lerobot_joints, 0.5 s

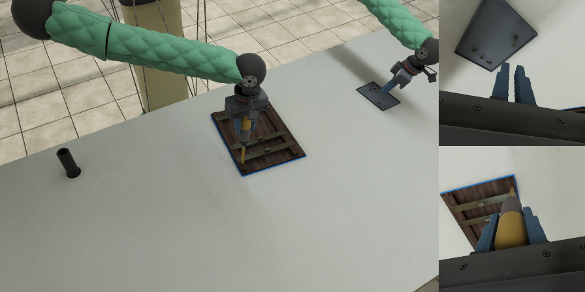R joints 81 29 -101 89 -97 74 -110, 828 -59 204, -1 0 -100, -14 -99 0, 35. L joints 47 46 -50 58 75 -98 -147, 809 578 78, -32 -19 -93, 49 -87 1, 10. Torso joints 846. Base. Camera 1433 -460 966, -58 30 -76, 47 88 -1
{"right_j1.pos": 81.5, "right_j2.pos": 28.5, "right_j3.pos": -100.9, "right_j4.pos": 88.5, "right_j5.pos": -97.5, "right_j6.pos": 74.5, "right_j7.pos": -110.3, "right_grip.pos": 32, "left_j1.pos": 46.9, "left_j2.pos": 46.1, "left_j3.pos": -49.6, "left_j4.pos": 57.9, "left_j5.pos": 74.5, "left_j6.pos": -98.2, "left_j7.pos": -147.0, "left_grip.pos": 9, "t1.pos": 846.2, "forward.pos": 0.0, "left.pos": 0.0, "turn_left.pos": 0.0}

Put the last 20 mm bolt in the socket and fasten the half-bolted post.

{"right_j1.pos": 80.7, "right_j2.pos": 28.2, "right_j3.pos": -101.2, "right_j4.pos": 87.9, "right_j5.pos": -98.1, "right_j6.pos": 73.7, "right_j7.pos": -110.4, "right_grip.pos": 22, "left_j1.pos": 46.9, "left_j2.pos": 46.1, "left_j3.pos": -49.6, "left_j4.pos": 57.8, "left_j5.pos": 74.5, "left_j6.pos": -98.2, "left_j7.pos": -147.1, "left_grip.pos": 9, "t1.pos": 846.2, "forward.pos": 0.0, "left.pos": 0.0, "turn_left.pos": 0.0}
